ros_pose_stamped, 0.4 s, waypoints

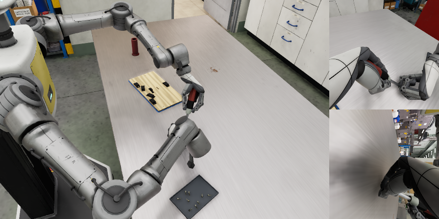R 613 -204 10, 53 52 -67, -71 71 0, 0, tips 19 47 122, 20 56 124, 7 48 69, -11 46 62. L 659 -152 105, -42 -46 -78, -89 35 28, 19, tips 15 -31 134, 20 -67 135, 4 -66 133, -11 -46 60. Base. Camera 327 -848 794, 22 70 -67, 95 -30 0
right_pose: {position: {x: 0.6133, y: -0.2044, z: 0.0102}, orientation: {x: -0.348, y: 0.845, z: 0.156, w: 0.376}}
right_gripper: {position: 0.0000}
right_thumb: {thumb_x: 0.0190, thumb_y: 0.0468, thumb_z: 0.1222}
right_index: {index_x: 0.0197, index_y: 0.0561, index_z: 0.1236}
right_middle: {middle_x: 0.0073, middle_y: 0.0484, middle_z: 0.0691}
right_ring: {ring_x: -0.0107, ring_y: 0.0460, ring_z: 0.0620}
left_pose: {position: {x: 0.6588, y: -0.1517, z: 0.1053}, orientation: {x: 0.566, y: -0.755, z: 0.062, w: 0.327}}
left_gripper: {position: 0.0192}
left_thumb: {thumb_x: 0.0155, thumb_y: -0.0315, thumb_z: 0.1335}
left_index: {index_x: 0.0197, index_y: -0.0674, index_z: 0.1353}
left_middle: {middle_x: 0.0042, middle_y: -0.0664, middle_z: 0.1331}
left_ring: {ring_x: -0.0112, ring_y: -0.0464, ring_z: 0.0604}
base: {forward: 0.0000, left: 0.0000, turn_left: 0.000}

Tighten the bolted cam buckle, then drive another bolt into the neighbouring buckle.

right_pose: {position: {x: 0.6135, y: -0.2041, z: 0.0108}, orientation: {x: -0.349, y: 0.844, z: 0.156, w: 0.376}}
right_thumb: {thumb_x: 0.0191, thumb_y: 0.0514, thumb_z: 0.1201}
right_index: {index_x: 0.0205, index_y: 0.0518, index_z: 0.1215}
right_middle: {middle_x: 0.0073, middle_y: 0.0485, middle_z: 0.0692}
right_ring: {ring_x: -0.0107, ring_y: 0.0461, ring_z: 0.0620}
left_pose: {position: {x: 0.6679, y: -0.1422, z: 0.1245}, orientation: {x: 0.566, y: -0.755, z: 0.063, w: 0.325}}
left_gripper: {position: 0.0046}
left_thumb: {thumb_x: 0.0115, thumb_y: -0.0755, thumb_z: 0.1125}
left_index: {index_x: 0.0215, index_y: -0.0411, index_z: 0.1239}
left_middle: {middle_x: 0.0052, middle_y: -0.0512, middle_z: 0.1260}
left_ring: {ring_x: -0.0112, ring_y: -0.0456, ring_z: 0.0608}
